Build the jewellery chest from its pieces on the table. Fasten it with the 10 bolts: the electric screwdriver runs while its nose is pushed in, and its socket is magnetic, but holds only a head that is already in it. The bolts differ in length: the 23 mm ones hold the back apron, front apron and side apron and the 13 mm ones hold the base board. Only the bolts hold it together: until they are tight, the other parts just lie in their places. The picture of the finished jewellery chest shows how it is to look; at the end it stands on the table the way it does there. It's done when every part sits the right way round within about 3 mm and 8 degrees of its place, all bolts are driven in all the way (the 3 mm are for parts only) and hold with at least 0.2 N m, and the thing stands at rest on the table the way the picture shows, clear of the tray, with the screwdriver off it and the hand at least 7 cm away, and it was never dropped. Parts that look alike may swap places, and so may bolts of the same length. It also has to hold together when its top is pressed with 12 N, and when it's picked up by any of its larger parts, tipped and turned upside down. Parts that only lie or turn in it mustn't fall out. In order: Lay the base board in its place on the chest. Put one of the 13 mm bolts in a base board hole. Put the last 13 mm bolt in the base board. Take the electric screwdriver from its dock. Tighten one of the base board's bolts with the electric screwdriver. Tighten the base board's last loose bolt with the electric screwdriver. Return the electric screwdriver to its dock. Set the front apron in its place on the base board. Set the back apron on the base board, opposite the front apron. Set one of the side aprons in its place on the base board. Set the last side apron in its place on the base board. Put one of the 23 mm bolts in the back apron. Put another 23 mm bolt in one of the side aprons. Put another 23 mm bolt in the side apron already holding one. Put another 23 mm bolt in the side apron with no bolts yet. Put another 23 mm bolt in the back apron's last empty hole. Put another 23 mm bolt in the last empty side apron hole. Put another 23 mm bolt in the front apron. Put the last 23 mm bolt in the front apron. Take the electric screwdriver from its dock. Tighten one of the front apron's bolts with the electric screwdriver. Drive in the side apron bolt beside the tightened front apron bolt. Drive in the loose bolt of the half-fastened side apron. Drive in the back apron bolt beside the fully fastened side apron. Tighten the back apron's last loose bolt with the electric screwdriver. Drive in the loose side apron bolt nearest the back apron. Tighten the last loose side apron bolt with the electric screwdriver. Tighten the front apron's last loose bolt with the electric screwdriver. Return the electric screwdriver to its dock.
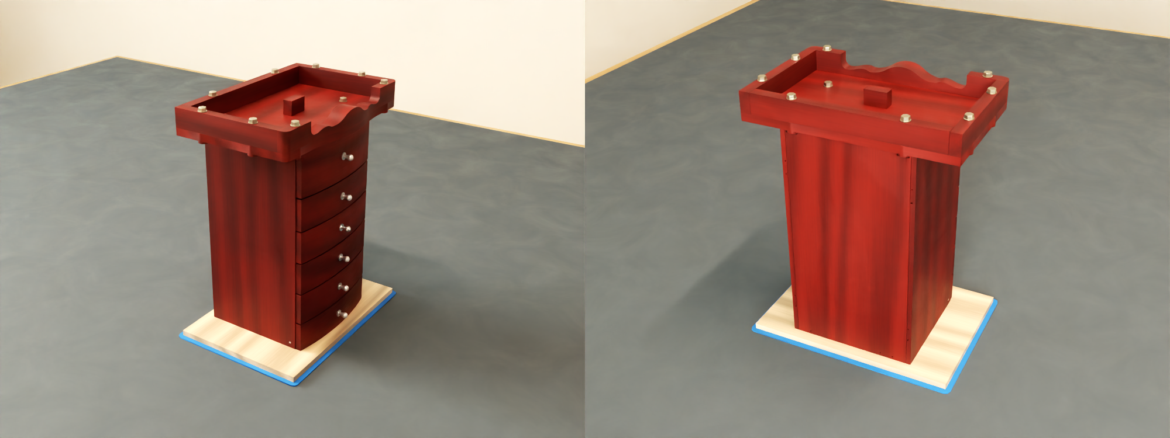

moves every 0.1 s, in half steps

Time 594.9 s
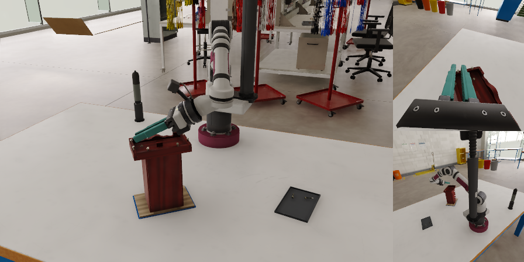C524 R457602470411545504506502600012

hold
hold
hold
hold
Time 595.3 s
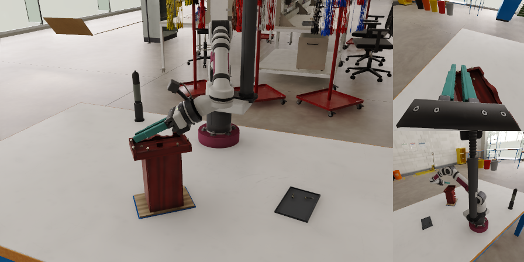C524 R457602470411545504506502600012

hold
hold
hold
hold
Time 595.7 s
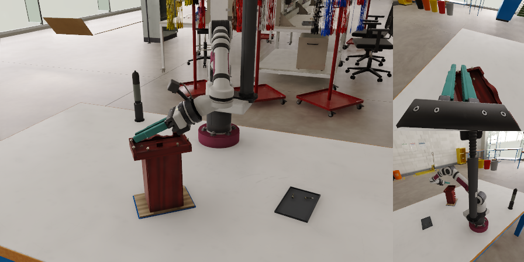C524 R457602470411545504506502600012

hold
hold
hold
hold
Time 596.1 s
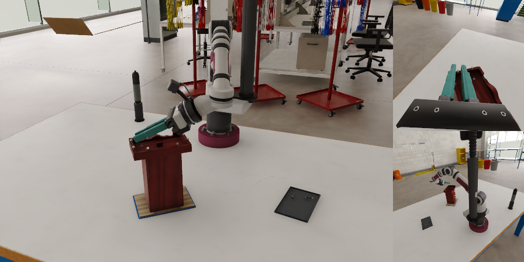C524 R457602470411545504506502600012

hold
hold
hold
hold
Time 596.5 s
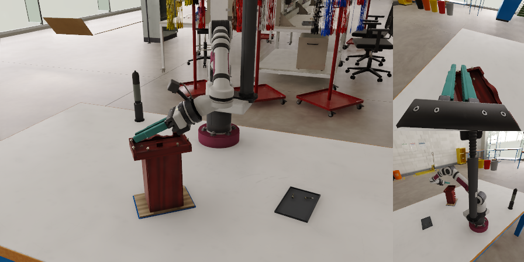C524 R457602470411545504506502600012

R502496498
R506488497500498498500
R521482494504494496500
R547482489511486491500
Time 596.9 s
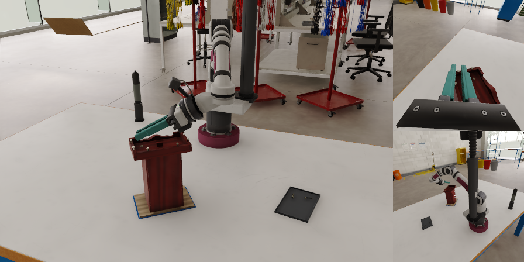C524 R458600470412546503504501600012

R572490484516478486500
R593500478518470480500
R603512477521468478500
R609520480523466476500
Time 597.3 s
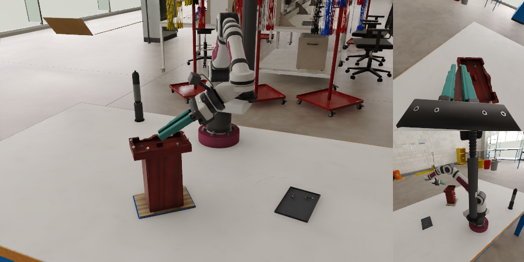C524 R476599466418557494485489598012

R610526486523466474500
R610534492523468472500
R607540498523470472500
R604548504523470470500
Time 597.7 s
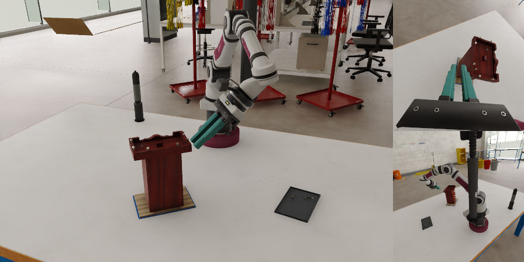C524 R498605464431571487461478589012

R604552510524472468503
R603556514522474466500
R601558517522474466500
R600560519522474466496
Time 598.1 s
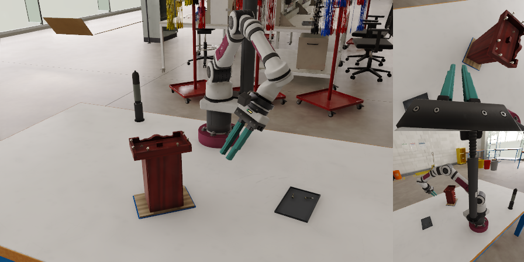C524 R518616467450586488440476576015

R598562521522474468500
R598564523522474468500
R594564527522474468500
R593564529520474468500
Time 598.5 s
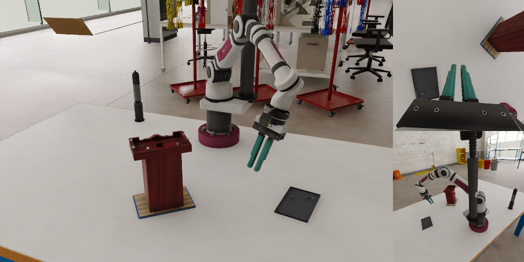C524 R538629471470595495423479560011

R593564529520476468500
R591566528518476468500
R591566528518476468500
R587564530515476470500
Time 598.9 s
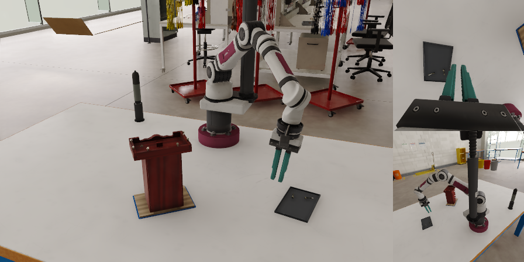C524 R554640476488599503412488545011

R576560525513480473503
R554558518508486481500
R531550512506492487500
R513538506
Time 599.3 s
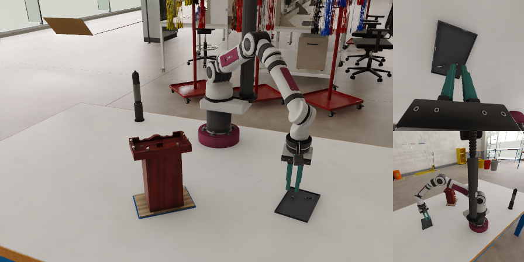C524 R567652481502599510406498533014

R504522500500498496496
R500510500
R500504500
R500500500500502500507
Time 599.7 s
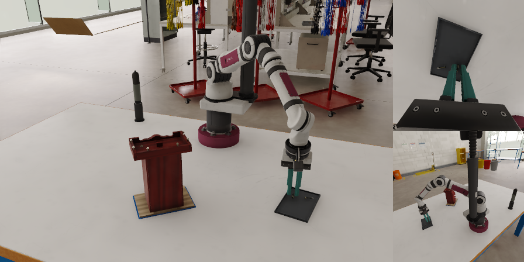C524 R568656481504599511405500532010

hold
R500500500500500500500
hold
hold
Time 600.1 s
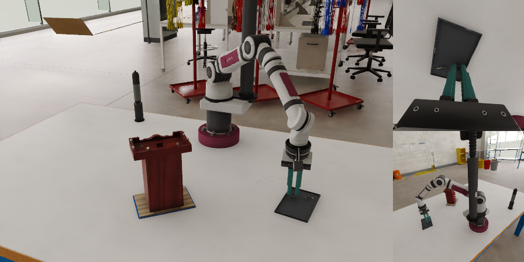C524 R568656481504599511405500532010

hold
hold
hold
hold
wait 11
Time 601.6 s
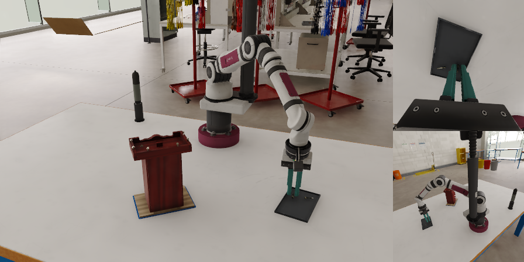C524 R568656481504599511405500532010

R500506500500502500500
R500512500
R500518498500504500500
R500520498
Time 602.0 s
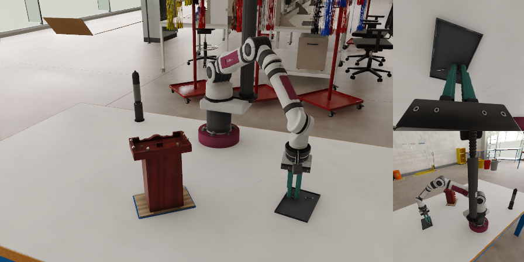C524 R568659481504599511406500534010

R500516500
R500510502
R500504500
hold
R500502500500500500490
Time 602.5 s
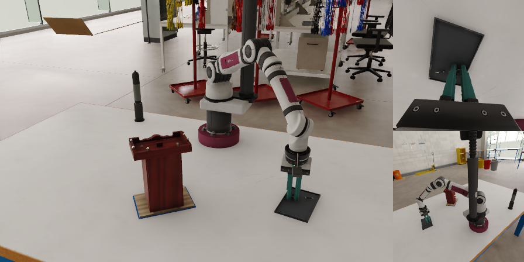C524 R568661481505599511406500534010

hold
hold
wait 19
R500498500
R498492500
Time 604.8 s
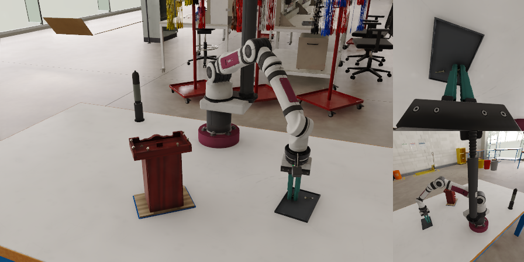C524 R568660481505599511406500534006

R494478501498502504500
R488462503497504508500
R477452506495506511500
R465452508492510517500
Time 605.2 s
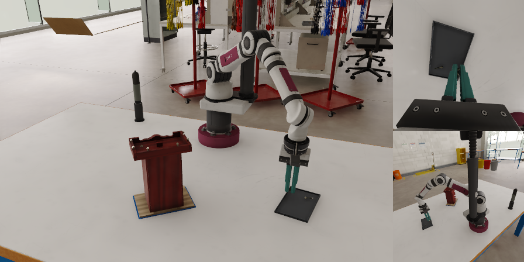C524 R565652482500600507407497537006

R465460508492510519500
R471472507494508515500
R483484504497504510500
hold
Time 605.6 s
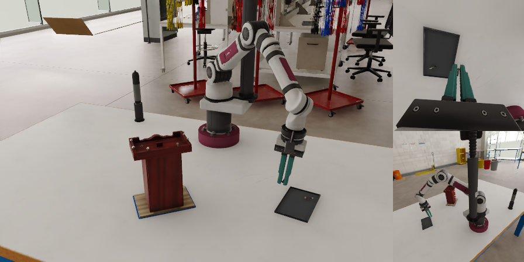C524 R560647483491600503410490542006

hold
hold
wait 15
R496496502500502502500
R485488504497504508500
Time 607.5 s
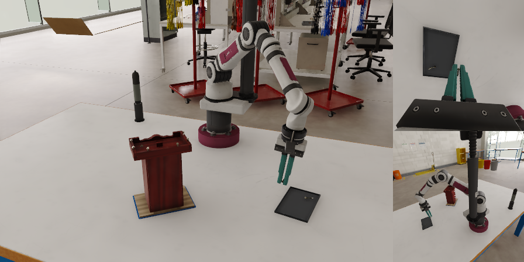C524 R560647483490599503410490542006

R469474507492508517500
R444454512483516528500
R422436515476522538500
R409426518471524541500
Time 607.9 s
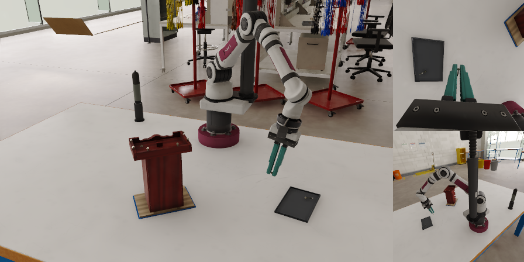C524 R549639485474596494417481553006

R403422517469524545500
R401420519467524547500
R401420519465526546500
R401422519461526544500
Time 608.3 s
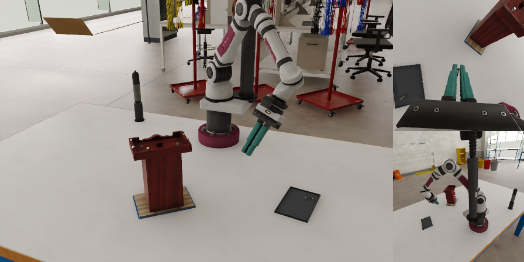C524 R530623489446582479434474571006

R401424519459524544500
R399426521459522546500
R397432523459522544500
R397438523459522542500
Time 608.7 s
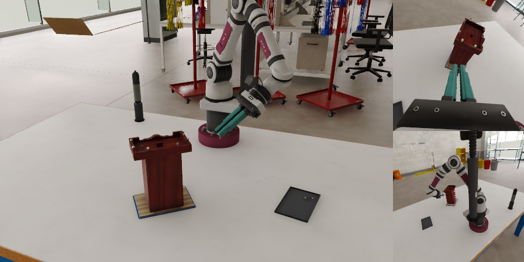C524 R510608493422555470453482586006

R399446521460520538500
R405458518464518532500
R414470515469516525500
R426482512476512519500
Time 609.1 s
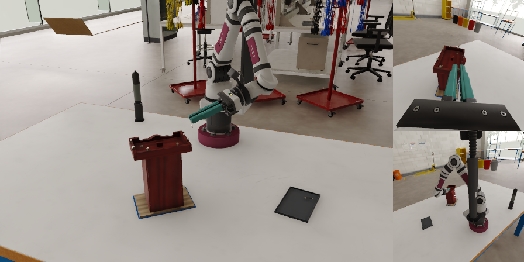C524 R491600497410530469467496594006

R442494512482508514500
R465508508489506509500
R481518504494504503500
R492518501
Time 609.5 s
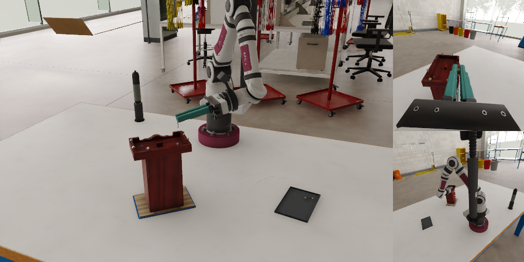C524 R482600498407521471471503596006

R496514500
hold
hold
hold
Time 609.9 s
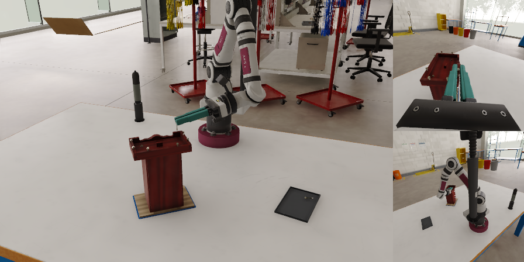C524 R482602498407521471471503596006

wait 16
R500502502
hold
R500506500
R500508500
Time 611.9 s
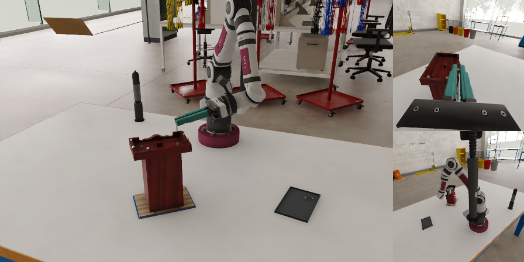C524 R482603498407521471471503596006

R500510500
R500508500
hold
hold
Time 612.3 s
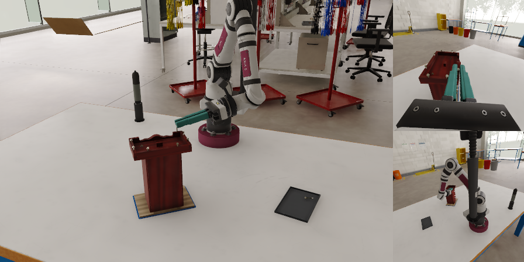C524 R482604498407521471471503596006

hold
hold
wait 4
R500504500
R500510500
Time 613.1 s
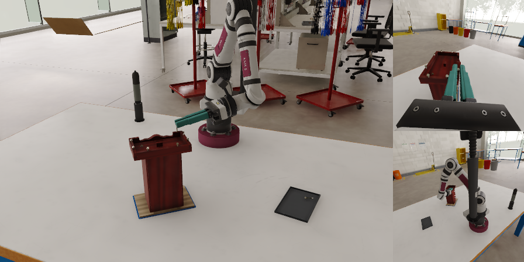C524 R482605498407521471471503596006

R500514500
R500514500500500500514
R500508500500500500506
hold
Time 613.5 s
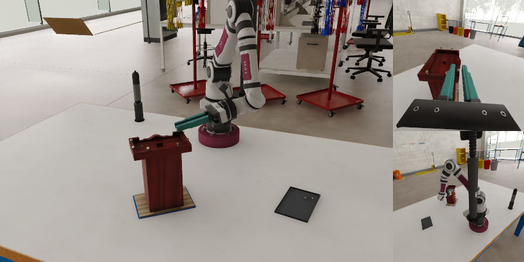C524 R482607498407521471471503596020

hold
hold
hold
hold
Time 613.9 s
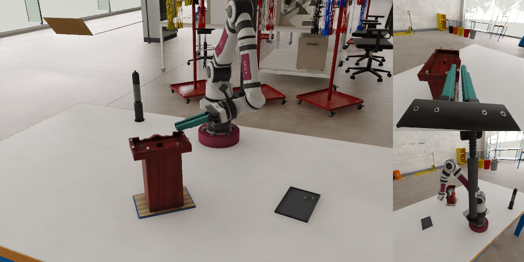C524 R482607498407521471471503596012

R504498500
R508494503
R510486503
R510478503
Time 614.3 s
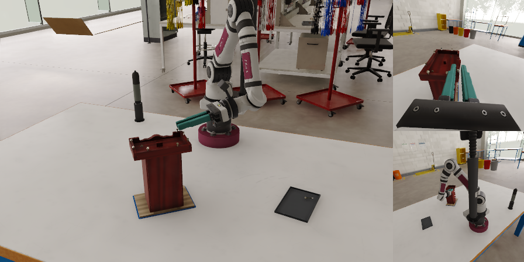C524 R483606499407521471471504596012

R506476503
R502476502
R500484500
hold
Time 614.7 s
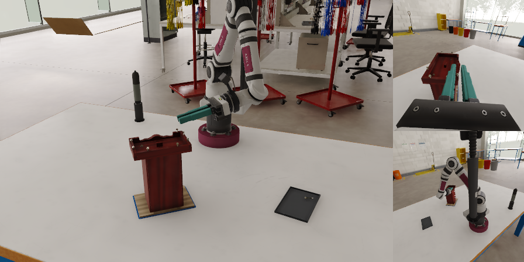C524 R484601499407521471471503596012

hold
hold
hold
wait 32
R504496500
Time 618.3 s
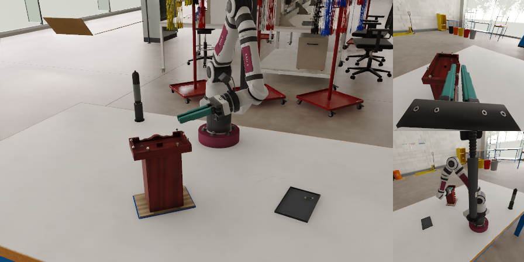C524 R484601499407521471471503596012

R508490499500502496500
R527494495504502486500
R551504492505504476500
R576522486508506465500
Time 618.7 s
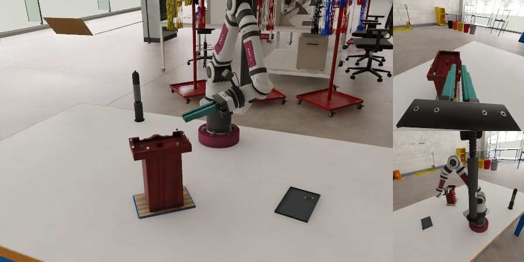C524 R489600498408529473473504596012

R593540482509506455500
R601552481510506447500
R603560479510506443500
R603562479511504441500
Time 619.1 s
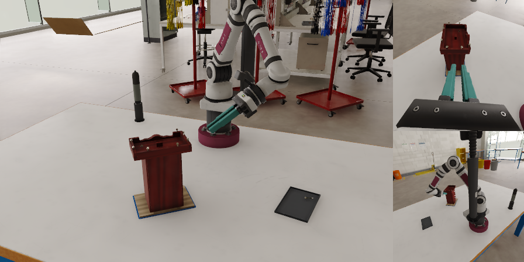C524 R509610495422560481480505598012

R603564481511504439500
R605562482511504439500
R607564480511506441503
R607562480509506441500
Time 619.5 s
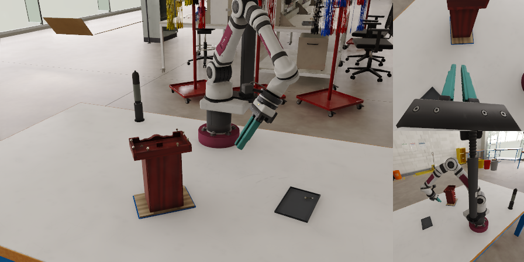C524 R530622491451587489485504599012

R605562480509506441500
R605560480509506441496
R607558478507506440495
R605558478506506442500
